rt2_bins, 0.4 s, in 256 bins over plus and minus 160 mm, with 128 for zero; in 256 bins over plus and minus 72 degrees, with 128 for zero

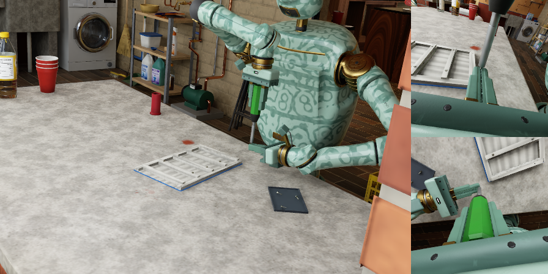R 397 62 978, 0 -1 -100, -1 -100 1, 31. L 399 71 837, 0 -99 -14, -100 0 0, 1. Base. Camera 1642 1023 1415, -69 -64 -34, -70 70 9

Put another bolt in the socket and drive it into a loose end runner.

0 128 128 128 128 128 128 207 128 128 128 128 128 128 219 128 128 128
